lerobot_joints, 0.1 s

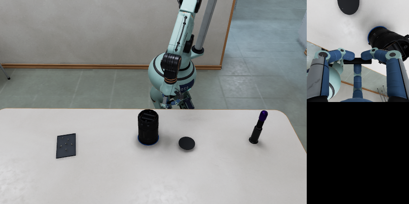R joints 48 16 101 9 56 69, 311 -342 201, 0 0 -100, -52 -85 0, 18, tips 0 -16 132, 15 8 133, -16 8 133. Torso joints 205. Base. Camera 1106 -959 1109, -62 41 -66, 54 84 1
{"j1.pos": 47.7, "j2.pos": 16.0, "j3.pos": 101.5, "j4.pos": 9.5, "j5.pos": 55.9, "j6.pos": 69.0, "grip.pos": 12, "thumb_x.pos": 0.0, "thumb_y.pos": -16.2, "thumb_z.pos": 132.2, "index_x.pos": 14.5, "index_y.pos": 7.7, "index_z.pos": 132.6, "middle_x.pos": -15.7, "middle_y.pos": 8.2, "middle_z.pos": 132.6, "t1.pos": 205.0, "forward.pos": 0.0, "left.pos": 0.0, "turn_left.pos": 0.0}

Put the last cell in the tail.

{"j1.pos": 51.8, "j2.pos": 17.7, "j3.pos": 97.4, "j4.pos": 9.8, "j5.pos": 58.8, "j6.pos": 80.5, "grip.pos": 2, "thumb_x.pos": 0.0, "thumb_y.pos": -14.5, "thumb_z.pos": 131.3, "index_x.pos": 13.4, "index_y.pos": 7.8, "index_z.pos": 131.5, "middle_x.pos": -11.4, "middle_y.pos": 5.3, "middle_z.pos": 130.1, "t1.pos": 205.0, "forward.pos": -0.1, "left.pos": -0.2, "turn_left.pos": 0.0}
